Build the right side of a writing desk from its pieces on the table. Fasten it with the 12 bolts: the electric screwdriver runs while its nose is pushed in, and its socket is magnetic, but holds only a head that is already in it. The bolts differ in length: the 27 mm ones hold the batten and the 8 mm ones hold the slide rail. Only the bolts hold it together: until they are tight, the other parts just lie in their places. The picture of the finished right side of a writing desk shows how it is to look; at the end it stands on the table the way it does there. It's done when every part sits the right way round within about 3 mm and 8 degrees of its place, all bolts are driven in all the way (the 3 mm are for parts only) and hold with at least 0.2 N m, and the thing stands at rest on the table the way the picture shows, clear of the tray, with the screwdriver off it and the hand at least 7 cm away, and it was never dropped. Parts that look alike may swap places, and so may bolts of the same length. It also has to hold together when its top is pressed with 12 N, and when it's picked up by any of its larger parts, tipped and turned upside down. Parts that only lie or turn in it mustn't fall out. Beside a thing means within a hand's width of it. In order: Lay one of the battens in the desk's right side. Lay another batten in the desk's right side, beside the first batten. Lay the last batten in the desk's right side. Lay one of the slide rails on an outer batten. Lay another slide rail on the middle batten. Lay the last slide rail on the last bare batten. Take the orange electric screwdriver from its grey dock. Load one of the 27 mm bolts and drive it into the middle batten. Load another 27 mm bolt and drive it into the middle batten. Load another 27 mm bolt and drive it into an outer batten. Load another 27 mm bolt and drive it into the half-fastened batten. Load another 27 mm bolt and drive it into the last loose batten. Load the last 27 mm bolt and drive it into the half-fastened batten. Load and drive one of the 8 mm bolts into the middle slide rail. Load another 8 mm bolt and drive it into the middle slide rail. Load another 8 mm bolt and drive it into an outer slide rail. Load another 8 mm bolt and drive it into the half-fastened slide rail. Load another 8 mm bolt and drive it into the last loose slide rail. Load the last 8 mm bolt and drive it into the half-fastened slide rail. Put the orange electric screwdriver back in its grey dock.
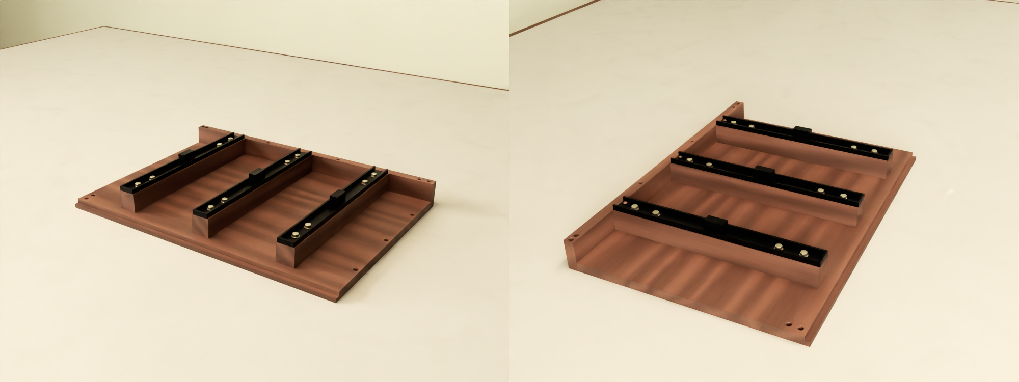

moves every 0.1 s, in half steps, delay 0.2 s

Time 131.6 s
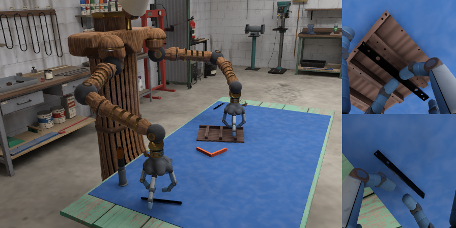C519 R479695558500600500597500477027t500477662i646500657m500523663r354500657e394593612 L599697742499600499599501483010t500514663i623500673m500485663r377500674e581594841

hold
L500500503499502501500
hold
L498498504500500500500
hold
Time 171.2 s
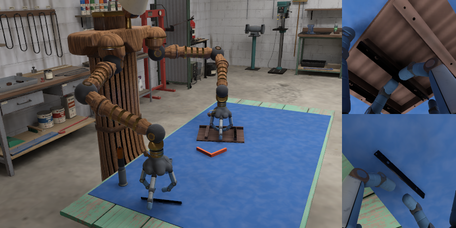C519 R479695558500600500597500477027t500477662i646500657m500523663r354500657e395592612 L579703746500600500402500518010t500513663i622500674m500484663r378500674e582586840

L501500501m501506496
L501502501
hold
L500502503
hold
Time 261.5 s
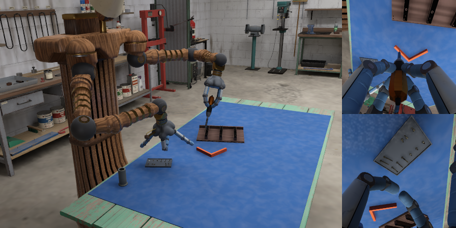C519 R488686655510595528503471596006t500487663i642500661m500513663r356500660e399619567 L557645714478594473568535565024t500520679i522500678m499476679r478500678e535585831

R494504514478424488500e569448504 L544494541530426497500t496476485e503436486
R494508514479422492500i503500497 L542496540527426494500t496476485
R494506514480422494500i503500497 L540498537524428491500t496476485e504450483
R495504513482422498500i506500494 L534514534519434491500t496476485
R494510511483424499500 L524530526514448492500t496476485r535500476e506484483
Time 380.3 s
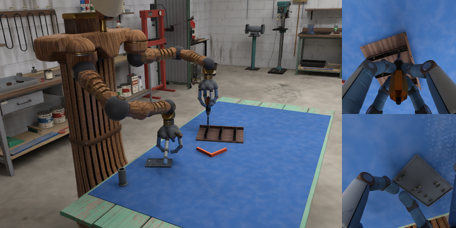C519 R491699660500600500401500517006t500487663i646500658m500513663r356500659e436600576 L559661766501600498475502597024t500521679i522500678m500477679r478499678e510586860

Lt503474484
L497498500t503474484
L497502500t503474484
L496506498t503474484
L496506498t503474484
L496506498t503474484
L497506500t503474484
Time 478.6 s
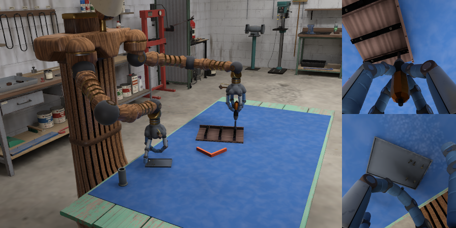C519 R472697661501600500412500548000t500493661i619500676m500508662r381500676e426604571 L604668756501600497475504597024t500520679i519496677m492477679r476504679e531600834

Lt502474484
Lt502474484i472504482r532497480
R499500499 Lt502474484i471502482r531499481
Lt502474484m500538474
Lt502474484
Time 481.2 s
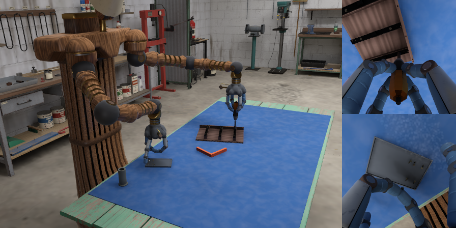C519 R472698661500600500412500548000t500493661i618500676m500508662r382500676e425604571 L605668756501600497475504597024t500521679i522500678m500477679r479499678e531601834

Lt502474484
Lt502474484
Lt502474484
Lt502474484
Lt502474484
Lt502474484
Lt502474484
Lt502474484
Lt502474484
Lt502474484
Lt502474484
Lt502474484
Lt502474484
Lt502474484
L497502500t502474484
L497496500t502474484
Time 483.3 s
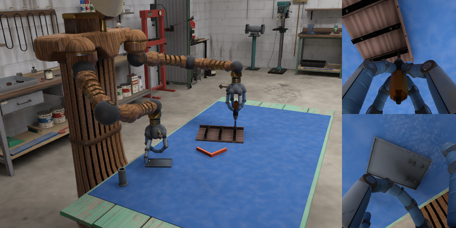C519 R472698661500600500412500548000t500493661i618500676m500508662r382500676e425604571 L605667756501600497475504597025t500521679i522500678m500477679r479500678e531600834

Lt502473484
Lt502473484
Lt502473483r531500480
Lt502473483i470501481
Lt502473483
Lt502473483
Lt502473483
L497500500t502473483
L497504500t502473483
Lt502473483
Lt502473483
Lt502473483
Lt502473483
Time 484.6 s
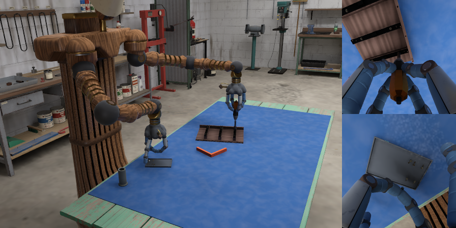C519 R472698661500600500412500548000t500493661i618500676m500508662r382500676e425604571 L605667756501600497475504597025t500521679i522500678m500477679r479500678e531600834

L496504498t502473483e503518489
L496506498t502473483
Lt502473483
Lt502473483
L497504500t502474484i473507483m507538475r532495480
L499506499t502474483i475510483m511538474r534492479
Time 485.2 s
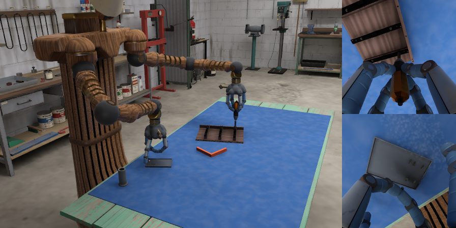C519 R472698661500600500412500548000t500493661i618500676m500508662r382500676e425604571 L604667756501600497475504597024t500520679i519495677m492477679r476504679e531602834

Lt502474484
Lt502473483i472505482m504538474
Lt502473483i471503482r531499480
L497506500t502473483i470502482m499538474
Lt502474483
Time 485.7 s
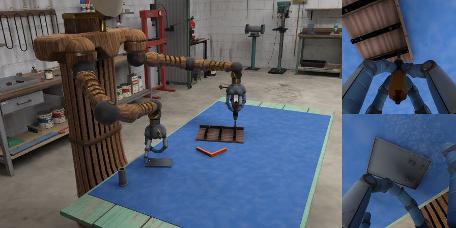C519 R472698661500600500412500548000t500493661i618500676m500508662r382500676e425604571 L605668756501600497475504597024t500521679i522501678m502477679r479498678e531602833

Lt502474484i470501482r530500481
Lt502473484
Lt502473483r530501480
Lt502473483
Lt502473483m499538474
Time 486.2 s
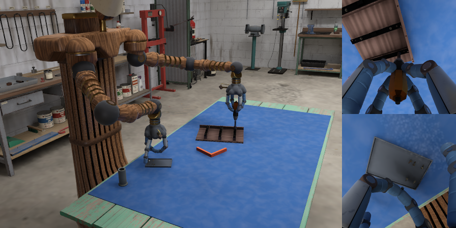C519 R472698661500600500412500548000t500493661i618500676m500508662r382500676e425604571 L605668756501600497475504597024t500521679i522501678m502477679r479499678e531603833

Lt502473483
Lt502473483i470501482m499538474
Lt502473484
Lt502473484
Lt502473484
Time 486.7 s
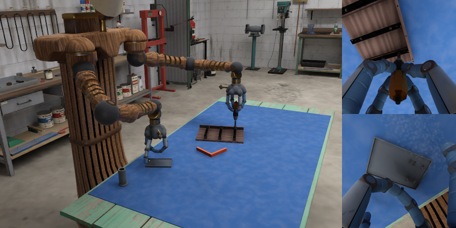C519 R472698661500600500412500548000t500493661i618500676m500508662r382500676e425604571 L605668756501600497475504597024t500521679i522501678m501477679r479499678e531603833

Lt502473483m498538474
Lt502473483
Lt502473483
L497504500t502473483
L497496500t502473483i470500482r530501481
L497488500t502473483
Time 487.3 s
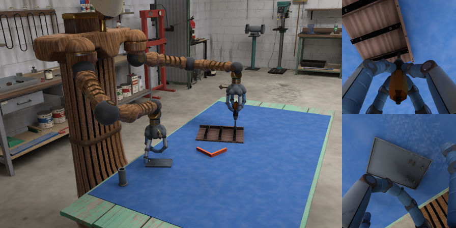C519 R472698661500600500412500548000t500493661i618500676m500508662r382500676e425604571 L605668756501600497475504597024t500521679i522500678m501477679r479499678e531603833

L497490500t502473483
Lt502473483
L496496498t502473483
L496500498t502473483
L494504500t502473483
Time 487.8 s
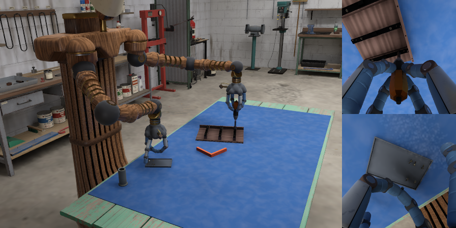C519 R472698661500600500412500548000t500493661i618500676m500508662r382500676e425604571 L605667756501600497475503597025t500521679i522500678m500477679r479500679e531602833

L496508501t502473483
Lt502473483i471501482
Lt502473483
Lt502473483i472504482m503538474r531497480
Lt502473483i474509483m510538474r533492479
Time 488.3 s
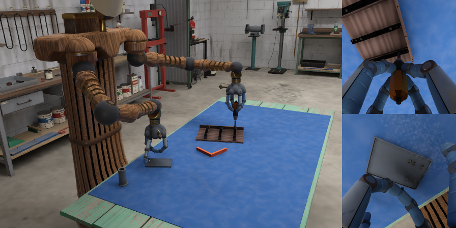C519 R472698661500600500412500548000t500493661i618500676m500508662r382500676e425604571 L604667756501600497475504597024t500521679i521498678m497477679r478502679e531603834

Lt502473484i475510484m511538475
Lt502473484
Lt502473483i472504483r531497480
Lt502473483m501538474r530499480
Lt502473483m500538474r530499481
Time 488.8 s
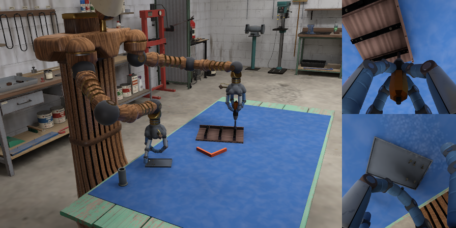C519 R472698661500600500412500548000t500493661i618500676m500508662r382500676e425604571 L605667756501600497475504597024t500521679i522501678m501477679r479499678e531603834

Lt502473483
Lt502473483i471502482
L496500498t502473483m499538474
L496492498t502473483r530500481
L499490499t502473483i470501482
L499492499t502473483
Lt502473483
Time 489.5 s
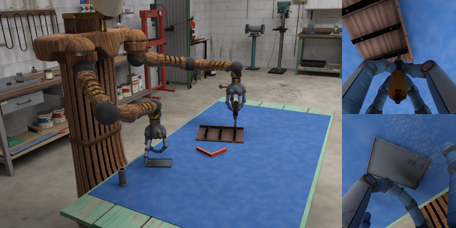C519 R472698661500600500412500548000t500493661i618500676m500508662r382500676e425604571 L604667756501600497475504597025t500521679i522501678m501477679r479499678e531602834

Lt502473483
Lt502473483
Lt502473483
Lt502473483
Lt502473483
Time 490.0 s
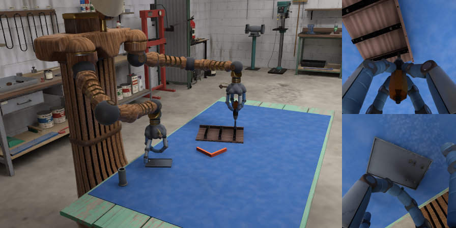C519 R472698661500600500412500548000t500493661i618500676m500508662r382500676e425604571 L605666756501600497475503597025t500521679i522501678m501477679r479500678e531602834

Lt502473483
Lt502473483
Lt502473483
L497498500t502473483
L497502500t502473483
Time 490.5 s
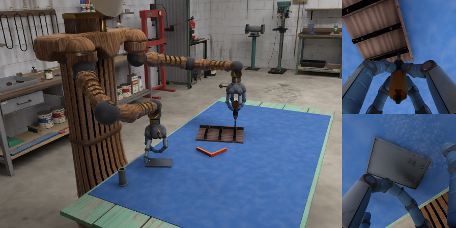C519 R472698661500600500412500548000t500493661i618500676m500508662r382500676e425604571 L605666756501600497475503597025t500521679i522501678m501477679r479500678e531602834

L497502500t502473483m499538475
L496500498t502473483i470501482r530500481
Lt502473483
Lt502473483
Lt502473483
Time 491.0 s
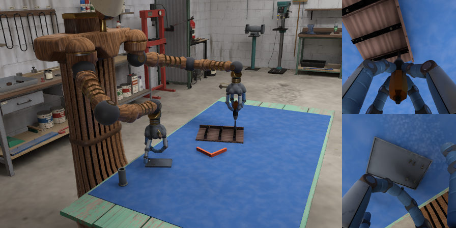C519 R472698661500600500412500548000t500493661i618500676m500508662r382500676e425604571 L604667756501600497475504597025t500521679i522500678m500477679r479500678e531602833

L497502500t502473483e502516490
L497504500t502473483
Lt502473483
L499504499t503473483
Lt503473483
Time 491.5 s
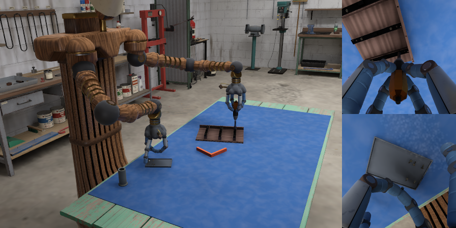C519 R472698661500600500412500548000t500493661i618500676m500508662r382500676e425604571 L604667756501600497475504597025t500521679i522500678m500477679r479500678e531604833

Lt503473483
L497504500t502473482i471504482r531497480
L497506500t502473483i474509483m509538475r532493480
Lt502473483i474510483m510538474r533492479
Lt502473483i473507483r532495480
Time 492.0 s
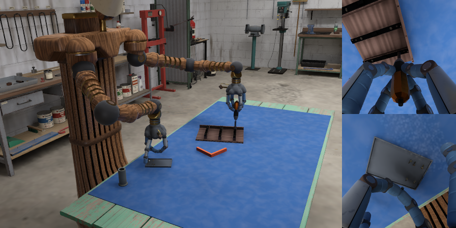C519 R472698661500600500412500548000t500493661i618500676m500508662r382500676e425604571 L605667756502600497474503597024t500521679i519497677m495477679r477502679e531605833

Lt502473483i472505483m503538474r531497480
L496506498t502473483i471503483r530499481
Lt502473483i471502482m500538474
Lt502473483
Lt502473483m499538474
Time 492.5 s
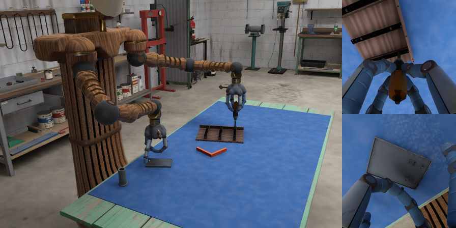C519 R472698661500600500412500548000t500493661i618500676m500508662r382500676e425604571 L604668756501600497475504597024t500521679i522501678m501477679r479499678e531605833

Lt502473483
Lt502473483r529500481
L497504500t502473483
Lt502473483
Lt502473483
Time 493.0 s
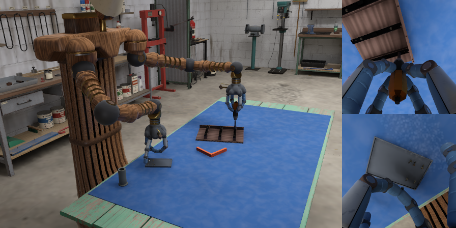C519 R472698661500600500412500548000t500493661i618500676m500508662r382500676e425604571 L604668756501600497475504597024t500521679i522501678m501477679r479499678e531605833

L497506500t502473483i470501482
Lt502473483
Lt502473483
Lt502473483
Lt502473483m499538474r529500481
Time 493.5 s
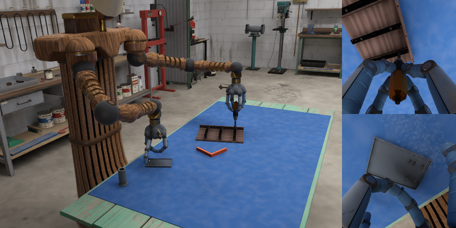C519 R472698661500600500412500548000t500493661i618500676m500508662r382500676e425604571 L604668756501600497475504597024t500521679i522500678m501476679r479499678e531605833

Lt503473483
Lt503473483
Lt503473483
L501502504497500503500t503473483
L507498513491500505500t503473483
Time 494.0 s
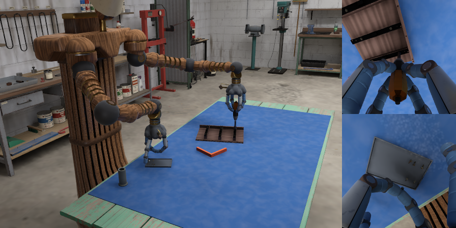C519 R472698661500600500412500548000t500493661i618500676m500508662r382500676e425604571 L604668756501600497475504597024t500521679i522500678m500476679r479499678e531605833

L506496516490500507500t503473483
Lt503473483
L494498497503500497500t503473483
L488494484510500493500t503473483
L488492484510500493500t503473483
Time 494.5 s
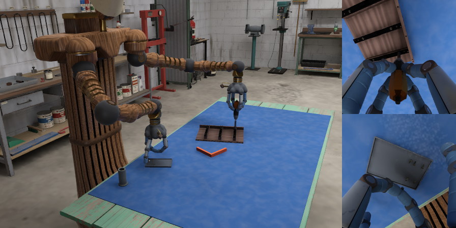C519 R472698661500600500412500548000t500493661i618500676m500508662r382500676e425604571 L606667758497600491475508596024t500521679i522500678m500477679r479499678e530606834

L492486491t503473483
L497476497501500499500t503473483m499538474
L497466497t503473483
L494472497t503473483
Lt503473483i470501481
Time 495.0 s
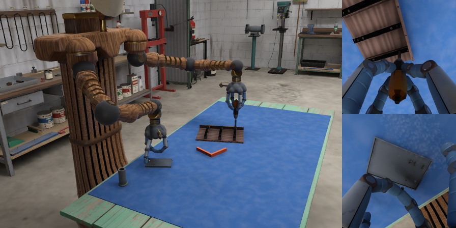C519 R472698661500600500412500548000t500493661i618500676m500508662r382500676e425604571 L605664756501600497475503597024t500521679i522500678m500476679r479500678e531604833

Lt503473483r529500482
Lt503473483
Lt503473483
L497494500t503473483
Lt503473483
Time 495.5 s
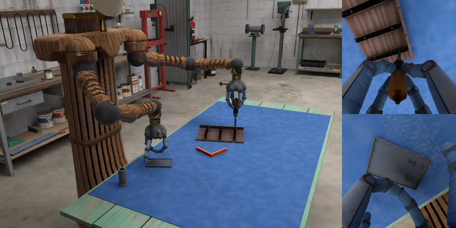C519 R472698661500600500412500548000t500493661i618500676m500508662r382500676e425604571 L604662755501600497475503597025t500521679i522500678m500476679r479500678e531602833

Lt503473483
Lt503473483
Lt503473483
Lt503473483i470502481
Lt503473483
Lt503473483
Lt503473483
Lt503473483
Lt503473483
Lt503473483
Lt503473483
Lt503473483
Lt503473483
Lt503473483
Lt503473483
Lt503473483
Lt503473483
Lt503473483
Lt503473483
Lt503473483
Lt503473483
Lt503473483m500538474
Lt503473483
Lt503473483
Lt503473483r529499482
Lt503473483i469502481
Lt503473483
Lt503473483
Lt503473483
Lt503473483
Lt503473483
Lt503473483
Lt503473483
Lt503473483
Lt503473483
Lt503473483
Lt503473483
Lt503473483
Lt503473483
Lt503473483
Lt503473483
Lt503473483
Lt503473483
Lt503473483
Lt503473483
Lt503473483
Lt503473483
Lt503473483
Lt503473483
Lt503473483
Lt503473483
Lt503473483
Lt503473483
Lt503473483
Lt503473483
Lt503473483
Lt503473483
Lt503473483
Lt503473483
Lt503473483
Lt503473483
Lt503473483
Lt503473483
Lt503473483
Lt503473483
Lt503473483
Lt503473483
Lt503473483
Lt503473483
Lt503473483
Lt503473483
Lt503473483
Lt503473483
Lt503473483
Lt503473483
Lt503473483
Lt503473483
Lt503473483r528499482
Lt503473483
Lt503473483
Lt503473483
Lt503473483
Lt503473483
Lt503473483
Lt503473483
Lt503473483
Lt503473483
Lt503473483
Lt503473483
Lt503473483
Lt503473483
Lt503473483
Lt503473483
Lt503473483
Lt503473483
Lt503473483
Lt503473483
Lt503473483
Lt503473483
Lt503473483i469502480
Lt503473483
R499492499 Lt503473483
R499480499 Lt503473483
R504462496501508499500 L497488500t503473483e506490497
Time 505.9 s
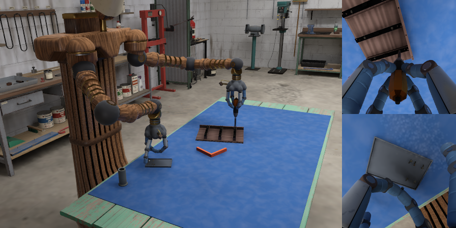C519 R472698661500600500412500548000t500493661i618500676m500508662r382500676e425604571 L604662755501600497475504597024t500521679i522500678m500476679r479500678e531602833

R513446493507528499500 L494474500t503473483
R517448489511548498500 L487458495499504501500t503473483
R519468485514564498500 L477442483496512504500t503473483
R518486487518574499500 L462444464490522507500t503473483
R517496489521578502500e441550495 L443464444483534511500t503473483e506502489
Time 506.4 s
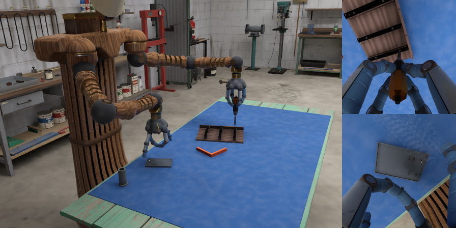C519 R476687660502600505424499565000t500493661i618500676m500508662r382500676e421602568 L604657755500600496476504597024t500521679i522500678m500476679r479500678e532600833

R516498491521576505500 L431484433480542513500t503473483
R515496489521574508500 L426490435475544512500t503473483
R515496489522576509500 L423492435474544510500t503473483e498538489
R515496489524576511500 L425490433473544509500t503473483
R515496489524574514500 L426490429470544509500t503473483e499542479
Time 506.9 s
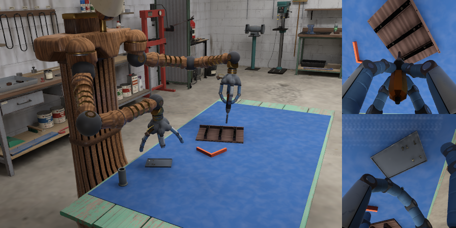C519 R481685658507598519479483596000t500493661i618500676m500508662r382500676e404615567 L590649742490598484504516599024t500521679i522500678m500476679r479500678e532603832

R516498491526572517500 L426494429469542507500t503473483
R517498492528570518500 L425496430469542504500t503473483
R514498492527570521500e467546520 L424494432466540504500t503473483e493554474
R516496491527570524500 L423492432463538501500t503473483
R517496489529568525500 L424494432463538499500t503473483e487558471
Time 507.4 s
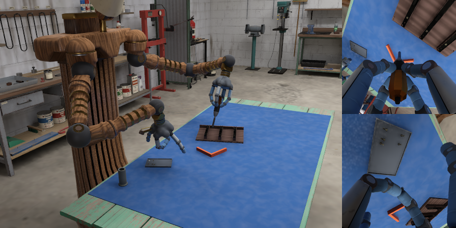C519 R487684655513592536557463574000t500493661i618500676m500508662r382500676e391631571 L567647720471589465544545578024t500521679i522500678m500477679r479500678e530615828

R517496489529566528500 L424492432463536499500t503473483
R516496488530566530500 L422490433460534498500t503473483e483560467
R516496491531564531500 L423490435462532497500t503473483
R516496491530560532500 L426490438463528496500t503473483
R512496495527552529500 L430496442466524496500t503473483e477556467
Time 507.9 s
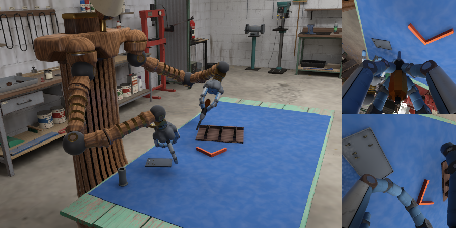C519 R492683653518584551596473511000t500493661i618500676m500508662r382500676e384642578 L546645701457574449566565538024t500521679i522500678m500477679r479499678e526631821

R509498495520538522500 L435510451475518496500t503473483i469501480
R504500496512522513500 L442522458483510499500t503473483m499538473
R500498500505508506500 L446532462489504500500t504473483r528500482e477542481
R499498501 L453532470494502500500t504473483
L465522480t504473483
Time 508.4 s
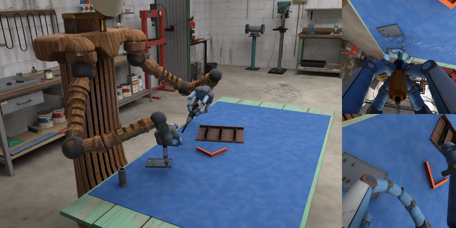C519 R495682651522577560594499466000t500493661i618500676m500508662r382500676e381650584 L527647685448561440573568506024t500521679i522500678m500477679r479499678e520645812

L479512489t504473483
L492504497t504473483
Lt504473483
Lt504473483
Lt504473483
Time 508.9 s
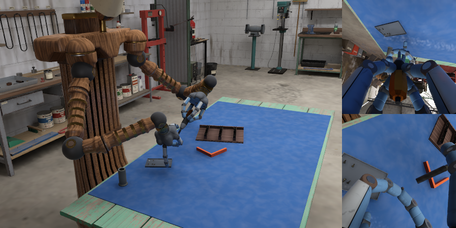C519 R495682651522577560594500465000t500493661i618500676m500508662r382500676e381650584 L519653680448560439573568504024t500521679i522500678m500477679r479500678e516651810

Lt504473483i469500480
Lt504473483
Lt504473483
Lt504473483
Lt504473483
Lt504473483
Lt504473483
Lt504473483
Lt504473483
Lt504473483
Lt504473483
Lt504473483
Lt504473483
Lt504473483
Lt504473483
Lt504473483
Lt504473483
Lt504473483
Lt504473483
Lt504473483
R501494504e509492495 Lt504473483
R508490512 Lt504473483
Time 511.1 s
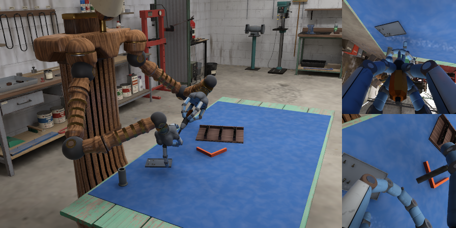C519 R496682651522577560594500466000t500493661i618500676m500508662r382500676e381650584 L519653680448560439573568504024t500521679i522500678m500477679r479500678e516651810

R512486516 Lt504473483
R512484516 Lt504473483
R508486514 Lt504473483r528500482
R504488513 Lt504473483
R501490510 L496496501t504473483m499539473
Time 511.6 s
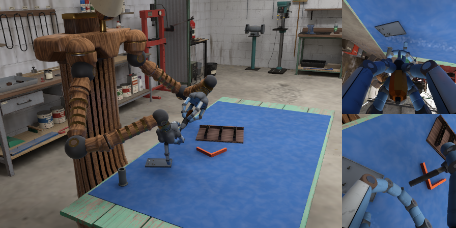C519 R498680653522577560594500466000t500493661i618500676m500508662r382500676e385648583 L519653680448560439573568504024t500521679i522500678m500477679r479500678e516651810

Lt504473483
Lt504473483
L499498501t504473483
Lt504473483i469500481
Lt504473483
Lt504473483
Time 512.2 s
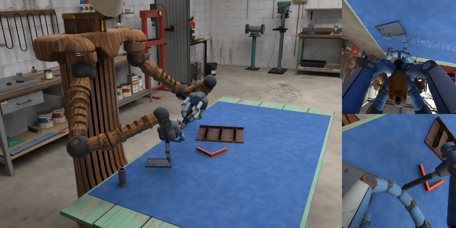C519 R499678656522577560594500466000t500493661i618500676m500508662r382500676e387648583 L519653680448560439573568504024t500521679i522500678m500477679r479500678e516651810

R499498501 Lt504473483
R501496501500502500500 Lt504473483
R503496503 Lt504473483i469501481
R503496506 Lt504473483
R501496504 L499496501499502499500t504473483
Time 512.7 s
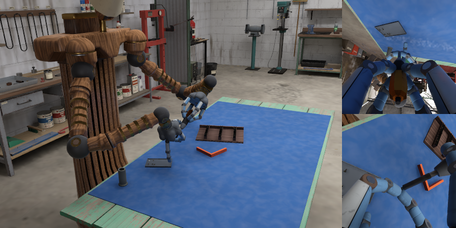C519 R499678656523577560594500465000t500493661i618500676m500508662r382500676e387648583 L519653680448560439573568504024t500521679i522500678m499477679r479500678e516651810

R500496503 L499496501496506496500t504473483
R498498504 L497496500488514487500t504473483
L497496500478526476500t504473483
R497498503 L497496500473534468500t504473483
L499496499469538463500t504473483e506498492
